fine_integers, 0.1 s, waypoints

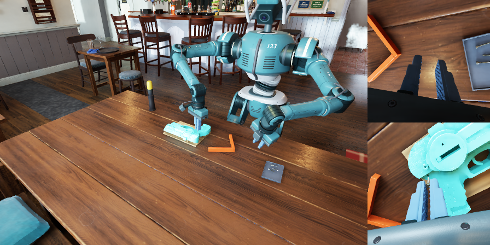R 472 -149 844, 0 0 -100, -34 -94 0, 6. L 467 168 871, -33 -25 -91, 32 88 -36, 22. Base. Camera 1279 373 1443, -69 -52 -51, -59 80 -3
47161,-14881,84450,30927,-5350,-43,603,46679,16844,87074,-5504,-27650,4610,2166,0,0,0

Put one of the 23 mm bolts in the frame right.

47142,-14842,84472,30934,-5353,-34,45,46287,18898,85854,-8615,-27900,3967,2166,0,36,0
